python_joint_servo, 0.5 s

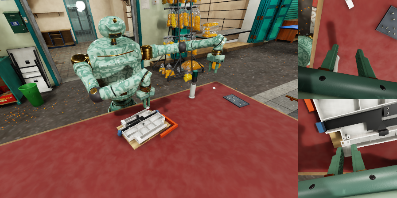R joints 82 -5 -72 87 117 -138 -58, 457 85 72, 0 -1 -100, 25 -97 1, 17. L joints 108 87 -78 70 135 -129 -53, 424 655 187, 6 -5 -100, 99 13 5, 38. Torso joints 199. Base. Camera 1128 -167 598, -77 31 -55, 40 91 -5
right.servo_j([1.437, -0.081, -1.249, 1.519, 2.049, -2.407, -1.011])
right.gripper.move(0.017)
left.servo_j([1.891, 1.523, -1.359, 1.224, 2.352, -2.248, -0.934])
left.gripper.move(0.038)
torso.move(0.199)
base.move(0.000, 0.000, 0.000)

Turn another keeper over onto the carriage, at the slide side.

right.servo_j([1.436, -0.080, -1.249, 1.521, 2.049, -2.407, -1.010])
right.gripper.move(0.000)
left.servo_j([1.683, 1.489, -1.462, 0.936, 2.226, -1.824, -0.874])
